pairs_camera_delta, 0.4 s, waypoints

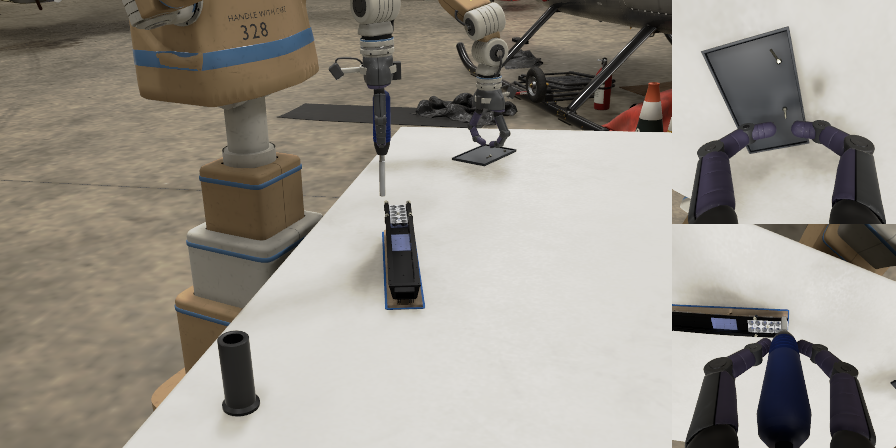R 83 -162 1375, 6 93 37, 4 -37 93, 26, tips 0 -22 146, 0 21 146. L 375 -190 1851, 5 93 37, 59 27 -76, 15, tips 0 16 129, 0 -16 131. Base. Camera 558, -6 -93 -37

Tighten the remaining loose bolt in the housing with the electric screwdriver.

R: position x=+0 y=+4 z=+1 rotation rx=+0.3 ry=+0.0 rz=+0.0 grip=-15 thumb thumb_x=+0 thumb_y=+16 thumb_z=-6 index index_x=+0 index_y=-23 index_z=-9 | L: position x=+0 y=+0 z=+0 grip=-1 thumb thumb_x=+0 thumb_y=+0 thumb_z=+0 index index_x=+0 index_y=+1 index_z=+0
